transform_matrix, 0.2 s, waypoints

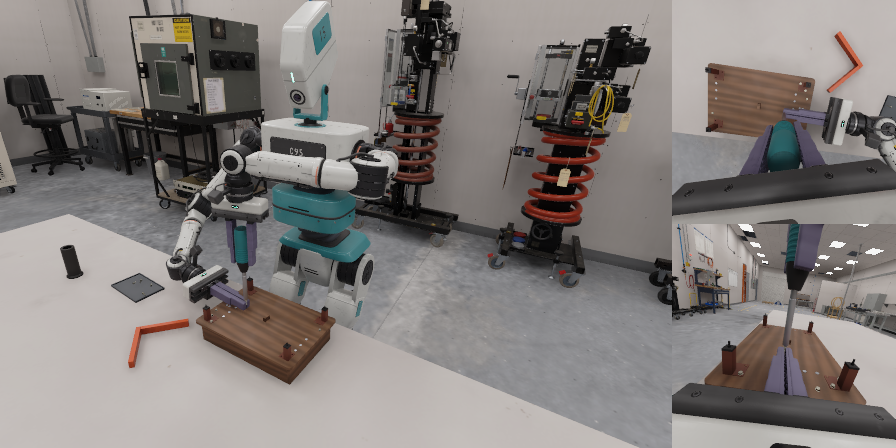R 453 31 78, 2 99 -12, 100 -2 0, 2. L 452 41 220, 1 -1 -100, 26 -97 1, 37. Base. Camera 1070 628 687, -81 -42 -40, -48 88 4
right matrix: 0.000 1.000 0.021 0.453 0.119 -0.021 0.993 0.031 0.993 0.002 -0.119 0.078; gripper: 0.002
left matrix: 0.967 0.256 0.008 0.452 0.256 -0.967 -0.005 0.041 0.006 0.007 -1.000 0.220; gripper: 0.037
base: 0.000 0.000 0.000

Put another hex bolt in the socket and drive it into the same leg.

right matrix: 0.005 1.000 0.024 0.453 0.147 -0.025 0.989 0.030 0.989 -0.001 -0.147 0.067
left matrix: 0.967 0.256 0.009 0.453 0.256 -0.967 0.004 0.041 0.010 -0.001 -1.000 0.213; gripper: 0.000
